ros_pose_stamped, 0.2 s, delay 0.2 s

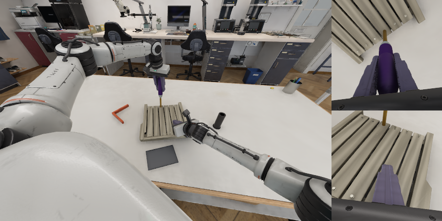R 524 288 804, 40 71 -57, 87 -49 0, 0. L 604 464 935, 23 6 -97, -27 96 0, 30. Base. Head 38 42. Camera 133 51 1309, 58 46 -67, 62 -78 0
right_pose: {position: {x: 0.5243, y: 0.2882, z: 0.8038}, orientation: {x: -0.765, y: -0.449, z: -0.399, w: 0.233}}
right_gripper: {position: 0.0000}
left_pose: {position: {x: 0.6041, y: 0.4636, z: 0.9354}, orientation: {x: -0.135, y: 0.983, z: 0.016, w: 0.120}}
left_gripper: {position: 0.0296}
base: {forward: 0.0000, left: 0.0000, turn_left: 0.000}
head: {pan: 0.670, tilt: 0.736}

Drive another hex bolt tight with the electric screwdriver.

right_pose: {position: {x: 0.5248, y: 0.2865, z: 0.7950}, orientation: {x: -0.770, y: -0.449, z: -0.391, w: 0.228}}
right_gripper: {position: 0.0011}
left_pose: {position: {x: 0.6046, y: 0.4645, z: 0.9292}, orientation: {x: -0.134, y: 0.984, z: 0.016, w: 0.117}}
left_gripper: {position: 0.0199}
head: {pan: 0.673, tilt: 0.736}
